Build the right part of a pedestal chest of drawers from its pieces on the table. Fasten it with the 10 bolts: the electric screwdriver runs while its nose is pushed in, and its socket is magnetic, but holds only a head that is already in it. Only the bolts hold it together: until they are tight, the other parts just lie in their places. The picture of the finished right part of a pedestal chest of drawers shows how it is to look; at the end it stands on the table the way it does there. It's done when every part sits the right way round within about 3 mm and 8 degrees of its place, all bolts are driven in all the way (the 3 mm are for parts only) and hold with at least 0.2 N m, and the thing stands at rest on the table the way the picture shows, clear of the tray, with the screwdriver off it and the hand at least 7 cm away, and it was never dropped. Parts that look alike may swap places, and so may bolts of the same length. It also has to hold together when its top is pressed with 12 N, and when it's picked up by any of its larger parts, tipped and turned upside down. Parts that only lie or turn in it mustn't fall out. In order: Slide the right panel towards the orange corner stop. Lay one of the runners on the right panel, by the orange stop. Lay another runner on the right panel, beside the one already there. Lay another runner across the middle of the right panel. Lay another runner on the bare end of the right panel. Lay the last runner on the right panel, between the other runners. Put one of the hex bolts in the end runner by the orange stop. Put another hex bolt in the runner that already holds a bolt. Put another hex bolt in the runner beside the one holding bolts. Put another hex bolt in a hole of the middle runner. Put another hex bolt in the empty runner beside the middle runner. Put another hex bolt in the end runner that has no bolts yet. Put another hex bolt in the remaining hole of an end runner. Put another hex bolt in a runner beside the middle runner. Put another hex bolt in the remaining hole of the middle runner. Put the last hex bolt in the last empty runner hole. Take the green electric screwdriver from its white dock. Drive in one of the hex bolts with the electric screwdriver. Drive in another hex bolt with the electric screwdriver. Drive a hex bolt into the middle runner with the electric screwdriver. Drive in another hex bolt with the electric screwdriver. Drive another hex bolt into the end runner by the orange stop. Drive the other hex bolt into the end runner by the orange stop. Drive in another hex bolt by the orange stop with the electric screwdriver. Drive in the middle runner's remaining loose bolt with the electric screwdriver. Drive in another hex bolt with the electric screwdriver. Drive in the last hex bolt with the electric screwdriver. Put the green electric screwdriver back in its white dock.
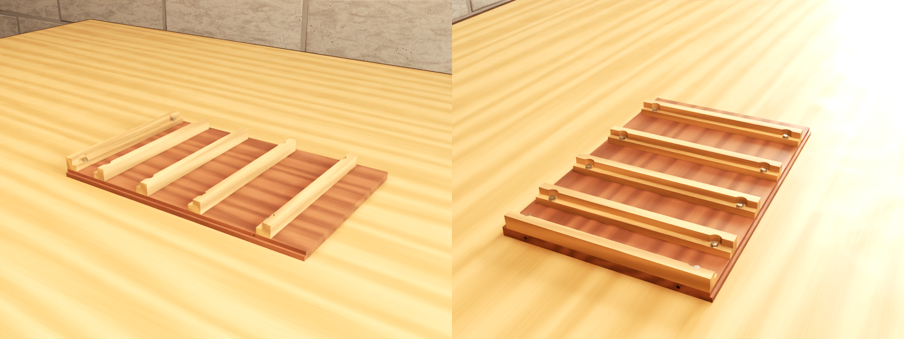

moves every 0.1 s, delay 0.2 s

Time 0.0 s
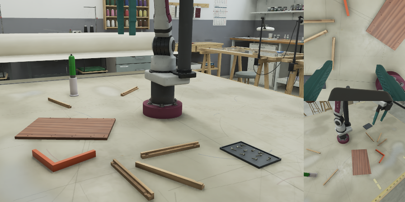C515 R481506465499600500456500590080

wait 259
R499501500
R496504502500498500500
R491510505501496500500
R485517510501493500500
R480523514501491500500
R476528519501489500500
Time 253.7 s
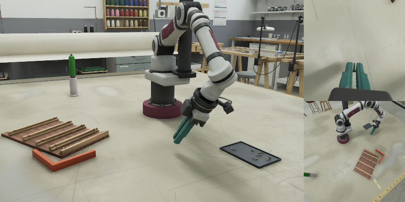C515 R512581448458582538483451586006

R454497519520470492500
R455498520521470492500
R457498520522471491500
R458499519522471491500
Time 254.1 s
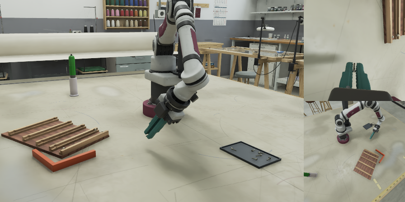C515 R494580455451577540447437557006

R458500519523472491500
R458501520524473491500
R459499521524473491500
R460498523524474490500
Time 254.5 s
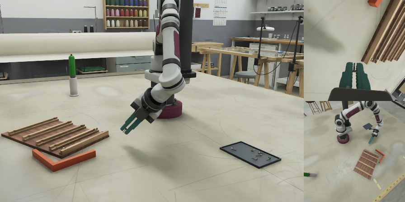C515 R476580464444571543424436507006

R461497524525475490500
R462497524526475490500
R463497525526476490500
R464498526526477490500
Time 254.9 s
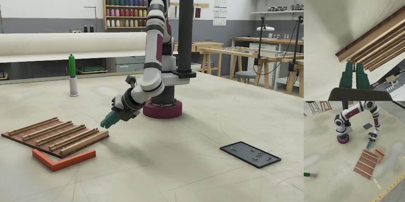C515 R456579475437563545424459450006

R470501524524480491500
R477504520520484493500
R485509515514489495500
R491513511509493497500
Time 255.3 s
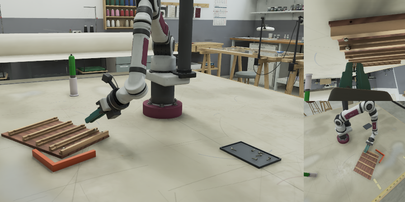C515 R444579485432557546438488423006

R496512506
R498508503
R499504501
R500502500
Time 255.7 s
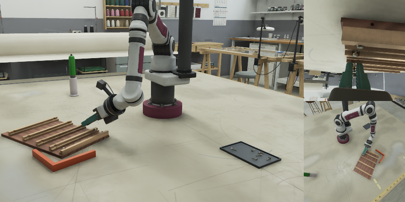C515 R441584489430554546445500417006

hold
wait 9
R499501500
R498501501
R497501503
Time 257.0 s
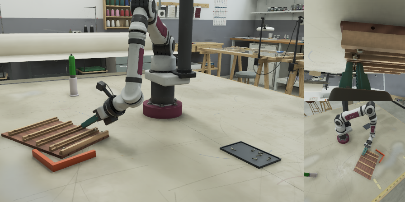C515 R440585489430554546445499417006

R496501503
R496501503
R497501503
R497501502
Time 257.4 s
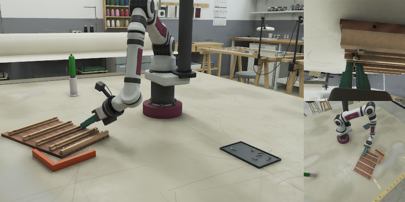C515 R439585490430554546445500417006

R498501501
R500502500
hold
R500501499
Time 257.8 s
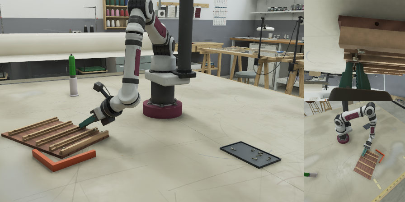C515 R438586490430554546445499417006

R500502500
R500500500
hold
hold
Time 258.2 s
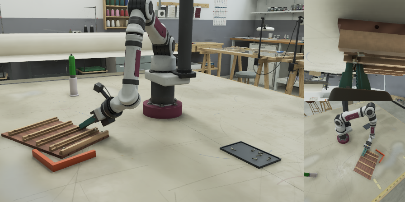C515 R438586490430554547445500417006

hold
hold
hold
hold
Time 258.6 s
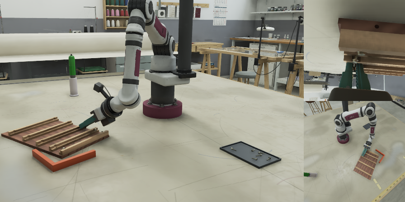C515 R438586490430554546445499417006

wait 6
R500499500
hold
R500499499
hold
hold
R500501500
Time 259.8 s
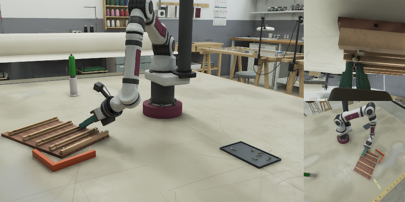C515 R438586490430554546445500417006

hold
R500501500
R500502500
R500503500
R500500500500500500500
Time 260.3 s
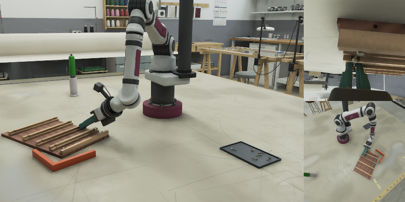C515 R438586490430554546445499417006

hold
hold
hold
hold
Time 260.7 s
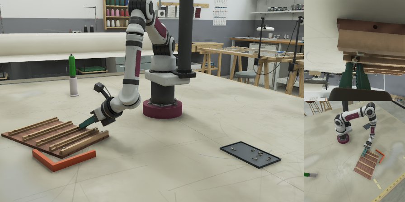C515 R438586490429554547445499417006

hold
hold
hold
hold
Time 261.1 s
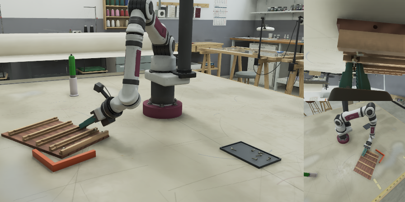C515 R438586490429554547445499417006

hold
hold
hold
hold
R499500500500499499500
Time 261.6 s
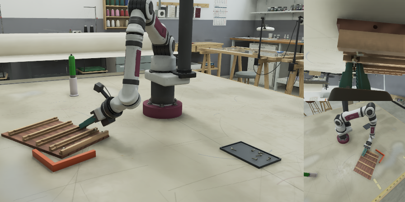C515 R438586490429553547445499417006

R499499500
R499499500500500500500
hold
R500501501
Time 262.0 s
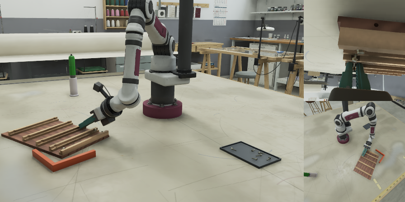C515 R438586490430554546445500416006

hold
R500501500
hold
R500502500
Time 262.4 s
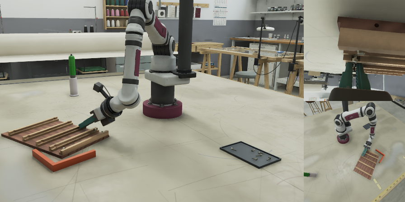C515 R438586490429554546445500417006

R501504500
R500500500
hold
hold
hold
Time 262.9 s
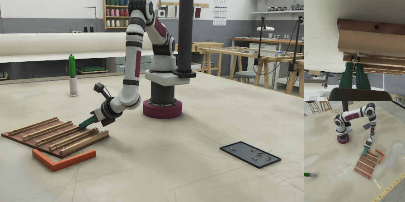C515 R438586490429553546445500416006

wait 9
R500499500
R501499500
hold
R501500499
R501501499
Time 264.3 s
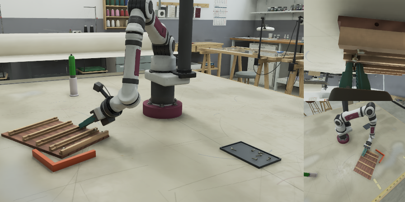C515 R438586490430554546445500416006

R500502500
hold
R500503500
R500504500
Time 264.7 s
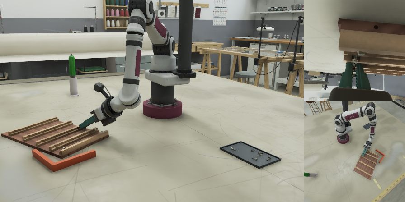C515 R438586490429554546445500416006

R500500500
hold
hold
hold
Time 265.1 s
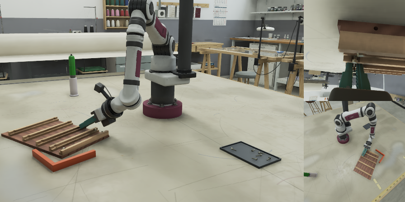C515 R438586490429553546445500416006

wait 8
R500499500
R499497500
R501497498
R505497496
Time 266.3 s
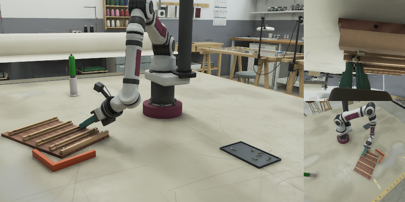C515 R438585490430554546445500416006

R506498496
R504499498
R502500499
hold
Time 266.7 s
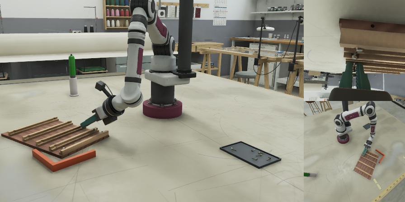C515 R440585489429554546445500416006

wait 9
R499501500
R499501501
R498501502
R497500503
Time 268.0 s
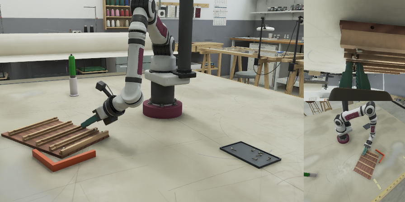C515 R440585489430554546445500416006

R496501504
R496501504
R497502503
R498502502
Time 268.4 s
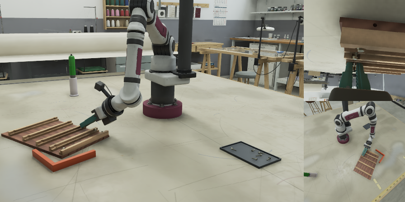C515 R439585490430554546445500416006

R499502500
hold
R500501499
R501502500
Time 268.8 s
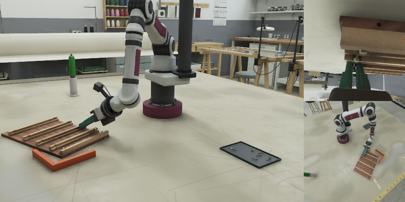C515 R438586491430554546445500416006

R501502500
R500503500
hold
R500502500
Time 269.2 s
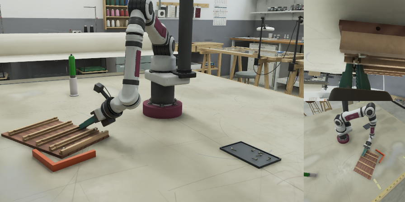C515 R438587490429554546445500416006

R500500500
hold
hold
hold
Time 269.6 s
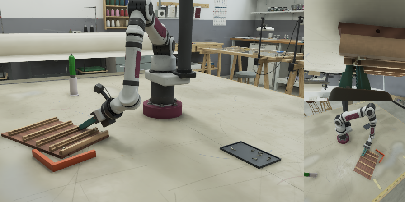C515 R438587490429554546445500416006

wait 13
R500500500500500500515
R500500499500500500506
hold
R500500500
R500499500
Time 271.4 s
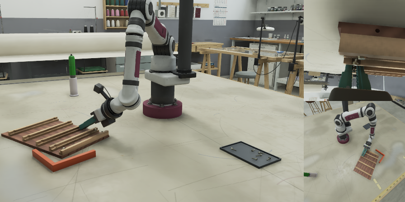C515 R438587490430554546445500416015

R500496500
R501493499499500500500
R504488497498501500500
R508486493495502501500
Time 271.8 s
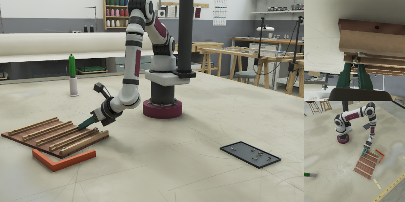C515 R438585490430554546445499416012

R516489485490504502503
R524493478485506503500
R532498473480508503500
R538500470477510503496
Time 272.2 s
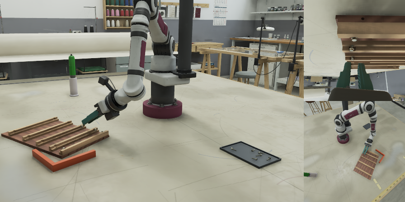C515 R445581484430559541441486421014

R542500469476511503500
R543500471476511502500
R545500473476511501500
R546500474476512500500
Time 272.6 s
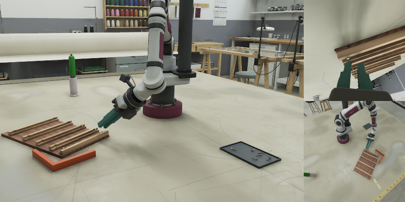C515 R463580471433568529432458440010

R546502473477513499500
R546502473477513498500
R546500474477513498500
R547499475478512497500
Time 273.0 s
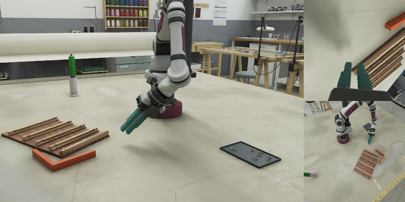C515 R481580461436575517424443467010

R547499478479512496500
R548499479480513496500
R549500478481512496500
R550501478481512495500
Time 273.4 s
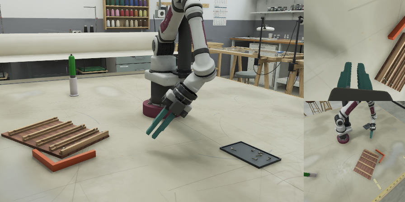C515 R501580452441581503419441501010

R551501480481512494500
R551501482482511494500
R550502483484511494500
R551502485484511494500
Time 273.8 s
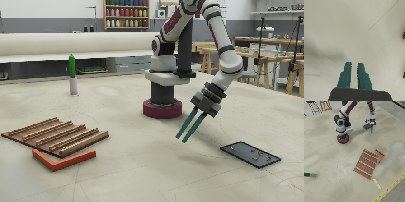C515 R526580442446584489419452534010

R553502488484510494500
R553502491485510493500
R553500491486509493500
R553499491486509493500
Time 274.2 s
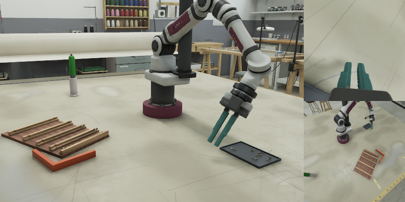C515 R549580437451584478423470556010

R553500493486509493500
R550501497487508493500
R544504501489507493500
R535508503492506494500
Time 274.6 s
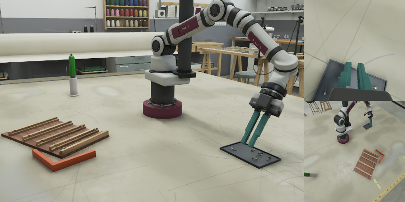C515 R569580435454583469429487569010

R524513502494504496500
R514515501
R506512500
R502507499499500499500
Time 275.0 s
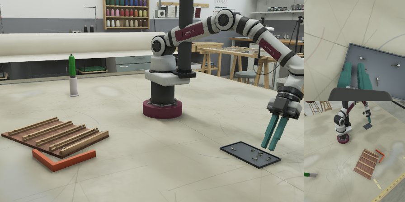C515 R582585436457583464435499576010

hold
R500501500
hold
hold
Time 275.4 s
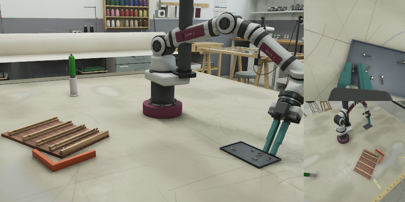C515 R583586436458583463435500576010

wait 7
R500501500
R500502500
R501504500
R501507500
R500507500
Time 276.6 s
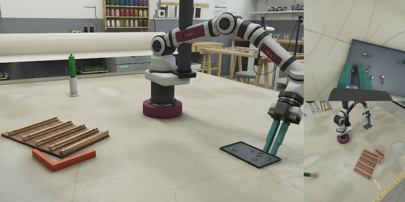C515 R583587436458583463435500576010

R500505500
R500504500
hold
hold
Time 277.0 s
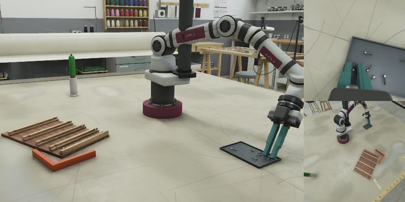C515 R583590436458583463435500576010

R500500500500500500490
hold
hold
hold
hold
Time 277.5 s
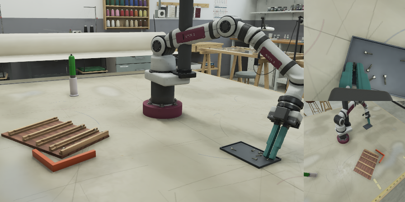C515 R583590436458583463435500576006

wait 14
R500499500
R500496500
R499492500
R495487499501499500500
R489483498503498501500
